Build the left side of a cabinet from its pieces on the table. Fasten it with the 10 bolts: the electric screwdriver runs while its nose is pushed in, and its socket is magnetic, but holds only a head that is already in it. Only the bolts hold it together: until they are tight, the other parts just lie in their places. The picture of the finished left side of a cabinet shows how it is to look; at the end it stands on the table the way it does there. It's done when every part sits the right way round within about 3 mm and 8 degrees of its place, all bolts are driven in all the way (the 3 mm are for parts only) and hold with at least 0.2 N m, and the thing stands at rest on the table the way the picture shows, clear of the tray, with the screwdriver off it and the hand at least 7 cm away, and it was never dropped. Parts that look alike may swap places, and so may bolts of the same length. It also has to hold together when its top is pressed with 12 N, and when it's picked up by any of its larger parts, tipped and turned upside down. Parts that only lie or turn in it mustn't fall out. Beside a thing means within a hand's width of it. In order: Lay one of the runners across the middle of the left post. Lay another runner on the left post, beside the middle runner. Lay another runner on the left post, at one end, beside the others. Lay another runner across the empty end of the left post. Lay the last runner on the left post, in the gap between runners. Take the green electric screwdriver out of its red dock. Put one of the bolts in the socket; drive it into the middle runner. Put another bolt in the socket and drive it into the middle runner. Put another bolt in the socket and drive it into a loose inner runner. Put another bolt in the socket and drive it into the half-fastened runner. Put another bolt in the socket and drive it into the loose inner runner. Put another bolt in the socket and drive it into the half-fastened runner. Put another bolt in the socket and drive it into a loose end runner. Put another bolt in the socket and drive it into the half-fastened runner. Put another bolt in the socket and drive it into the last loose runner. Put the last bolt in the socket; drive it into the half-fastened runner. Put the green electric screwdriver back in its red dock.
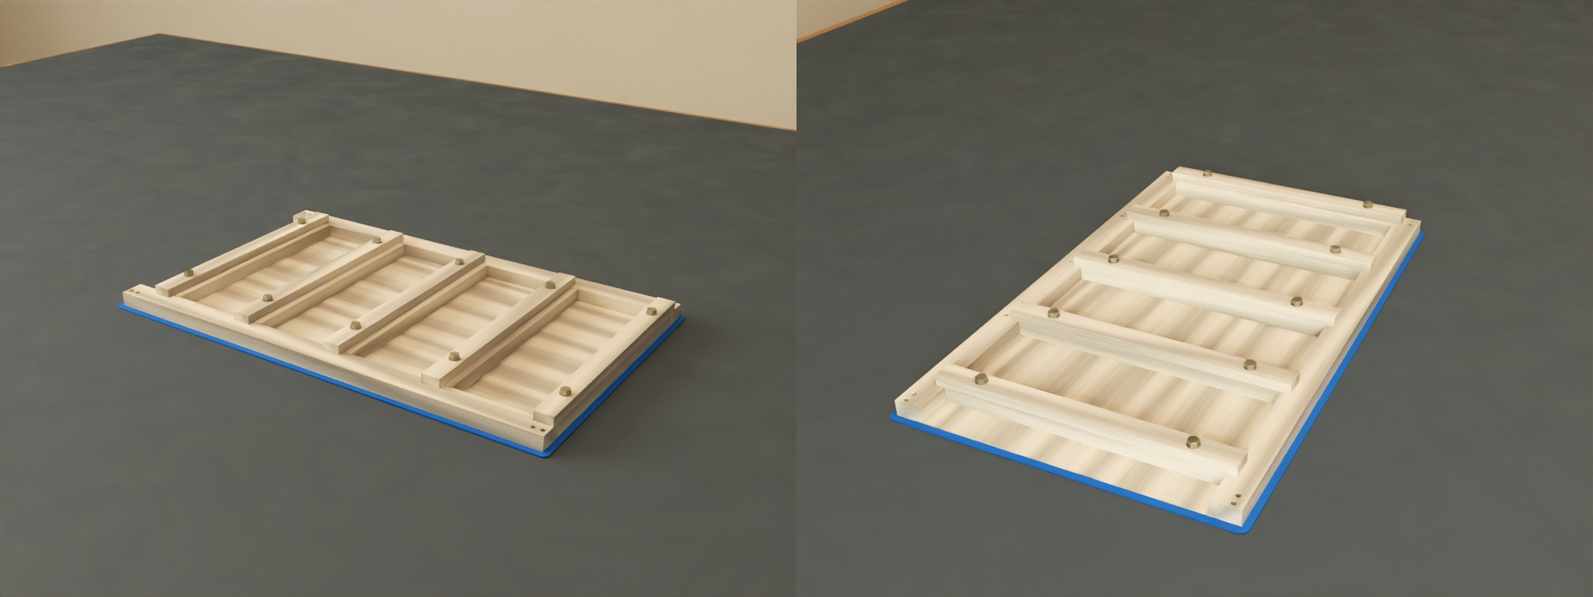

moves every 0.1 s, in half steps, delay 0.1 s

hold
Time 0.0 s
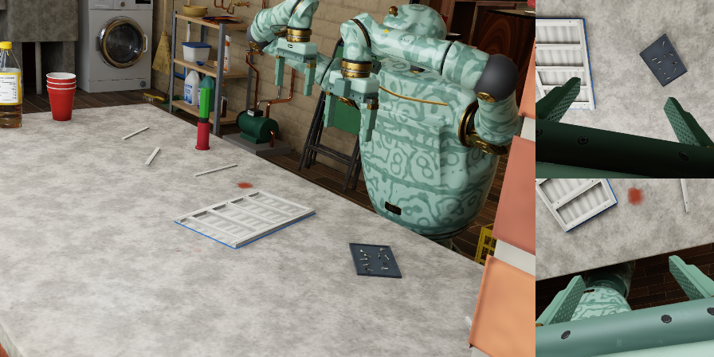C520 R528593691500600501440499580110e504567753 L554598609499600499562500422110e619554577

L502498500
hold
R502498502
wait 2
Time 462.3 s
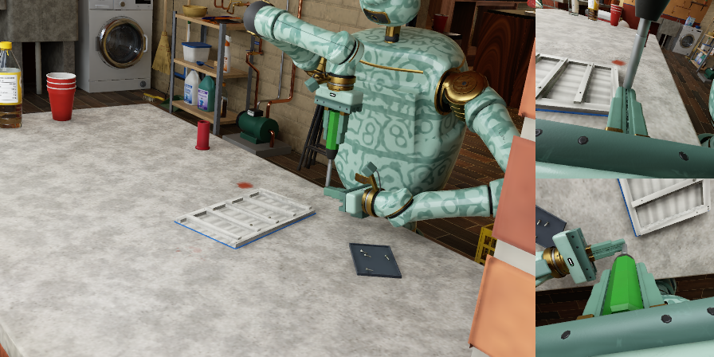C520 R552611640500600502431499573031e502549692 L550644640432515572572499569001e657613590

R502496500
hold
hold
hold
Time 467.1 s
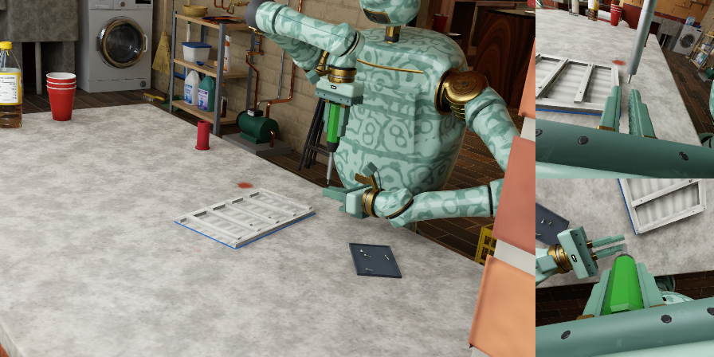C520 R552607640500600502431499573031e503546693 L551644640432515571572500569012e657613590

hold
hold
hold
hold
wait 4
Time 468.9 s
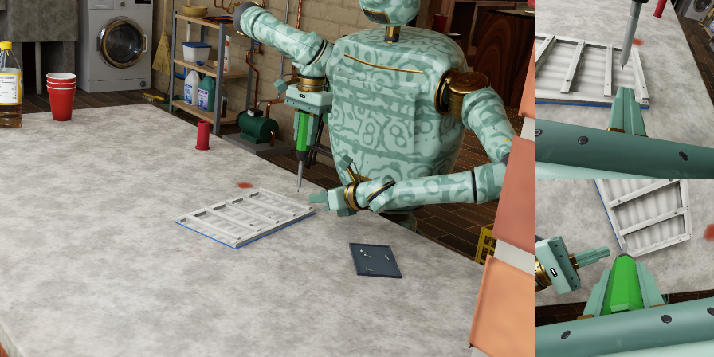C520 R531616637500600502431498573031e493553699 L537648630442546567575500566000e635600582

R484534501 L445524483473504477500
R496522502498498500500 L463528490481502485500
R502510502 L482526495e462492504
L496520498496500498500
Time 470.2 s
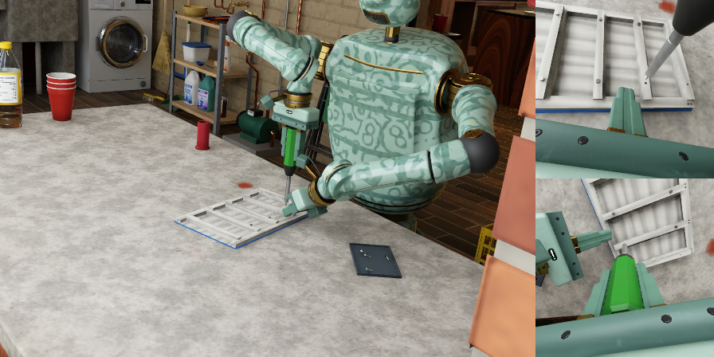C520 R528623637500600501431499572031e492556699 L526656627453565559577499564000e620594582

hold
hold
hold
hold
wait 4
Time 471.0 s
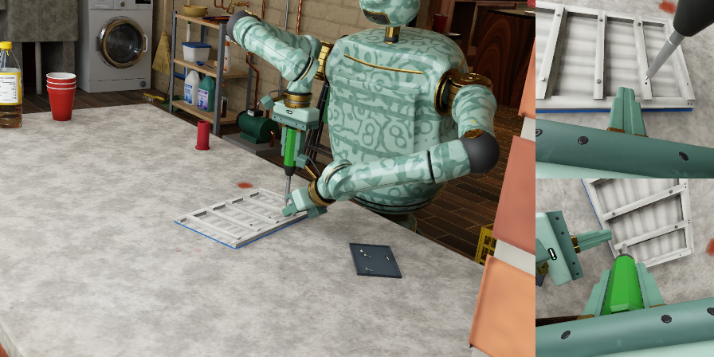C520 R528623637500600501431499572031e492556699 L526656627453565559577499564000e619594582

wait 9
R502498502 L500502502
R504502504 L502508504
R506506504 L502512504
R504508502 L502510502
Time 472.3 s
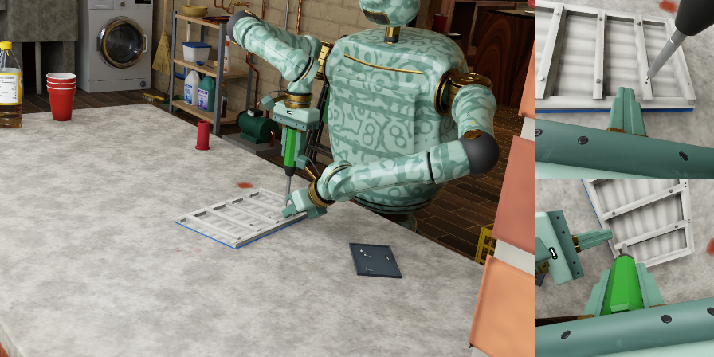C520 R528624637500600501431499572031e492557699 L526658627453565559577499564000e619596583

R502506502 L500508500
R502502502
hold
hold
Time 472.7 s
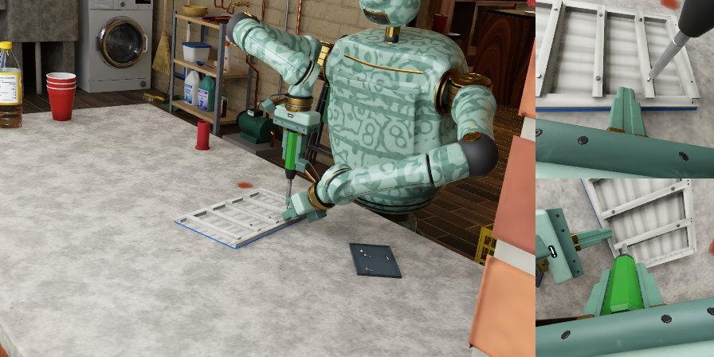C520 R529625638500600501431499572031e492558699 L526659627452565559577499564000e619596583

hold
hold
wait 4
R500502500
R500508500
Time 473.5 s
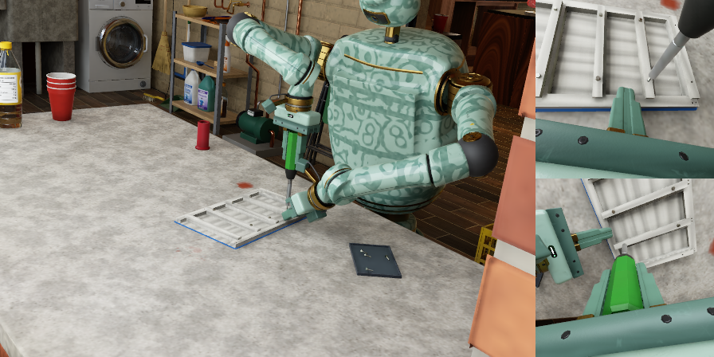C520 R529626637500600501431499572031e491558699 L526659627452565559577499564000e619596583

R500508500
R500510502
hold
hold
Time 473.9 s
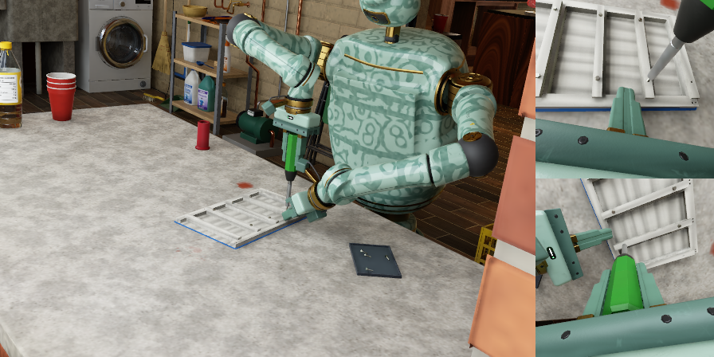C520 R529627638500600501431499572031e491558698 L526659627452565559577499564000e619596583

R500506500
R502502500
R502502500
R500506500
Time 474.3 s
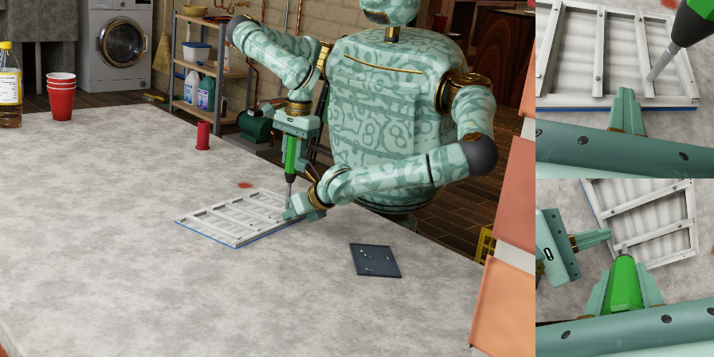C520 R529628638500600502431499572031e491559698 L526659627452565559577499564000e619596583

R500506500500500500500
R500506500
hold
R500506500
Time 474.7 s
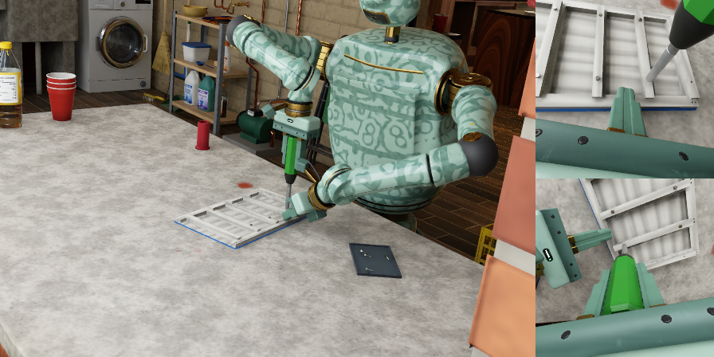C520 R529628637500600502431498572031e492559698 L526659627452565559577499564000e619596583

R500506500
R500506500
hold
hold
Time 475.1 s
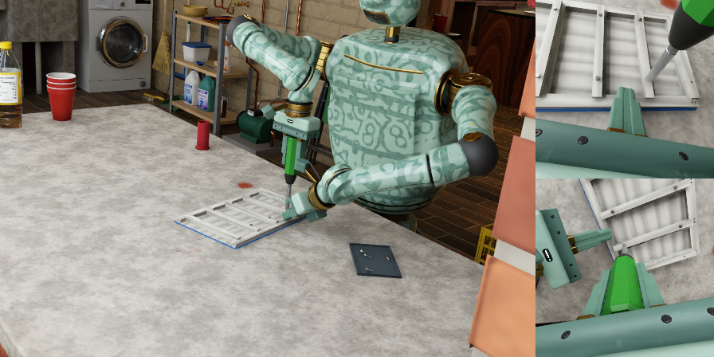C520 R529629637500600502431498572031e492559698 L526659627452565559577499564000e619596583

hold
hold
Re502496500
hold
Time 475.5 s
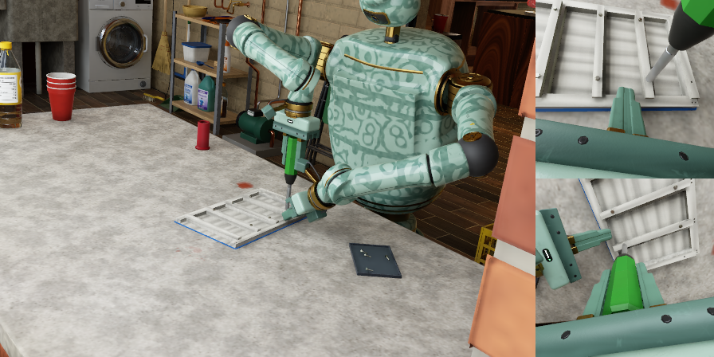C520 R529629637500600502431498572031e492559698 L526659627452565559577499564000e619596583

R500506500
hold
R500506500
R500508500
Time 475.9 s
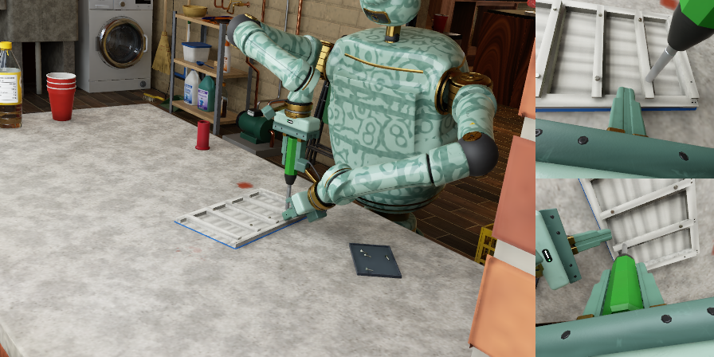C520 R529629637500600502431498572031e492559698 L526659627452565559577499564000e619596583

hold
hold
hold
R500508500
